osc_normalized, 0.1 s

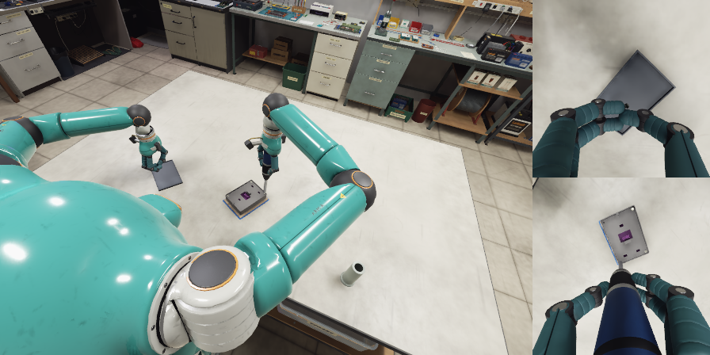R 511 -137 950, 2 2 -100, 71 71 3, 27, tips 0 -23 145, 12 21 146, -12 21 146. L 435 288 818, -1 -3 -100, 100 1 -1, 0, tips 0 6 128, 12 -4 130, -12 -4 130. Base. Camera -33 -307 1530, 64 20 -74, 38 -92 8

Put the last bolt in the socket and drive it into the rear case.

[0.000, 0.000, 0.000, 0.000, 0.000, 0.000, 0.81, 0.000, 0.000, 0.000, 0.000, 0.000, 0.000, 0.000, 0.000, 0.000, 0.010, -0.036, 0.028, -0.052, 0.017, 0.190, 1.00, 0.000, 0.000, 0.000, 0.000, 0.000, 0.000, 0.000, 0.000, 0.000, 0.000, 0.000, 0.000]
